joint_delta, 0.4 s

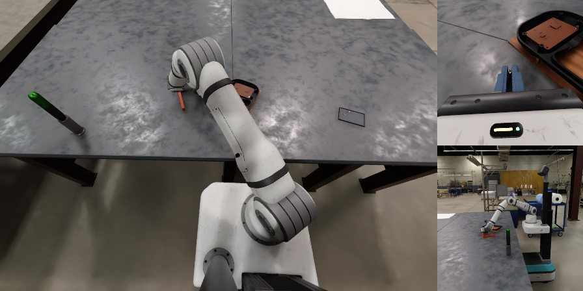R joints -35 61 79 -69 71 -43, 684 197 15, 46 -75 -47, -85 -52 0, 6. Torso joints 405. Base. Camera -12 153 658, 48 2 -88, 4 -100 0

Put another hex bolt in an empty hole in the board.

R502481511508493501494 B500500500
